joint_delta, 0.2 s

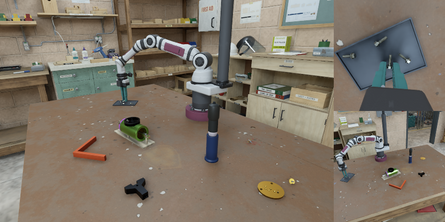R joints 62 66 56 -19 69 -104, 256 -475 23, -1 0 -100, 40 -91 0, 11. Camera 679 774 408, -48 -80 -35, -85 52 -3

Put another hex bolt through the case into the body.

R483459554491478512489
